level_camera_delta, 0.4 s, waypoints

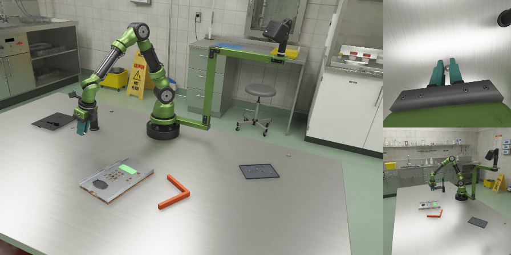R -428 600 1114, -27 96 10, 34 0 94, 16. Camera 703, 3 44 90, 100 -7 0

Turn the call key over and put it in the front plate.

R579534462487500465498
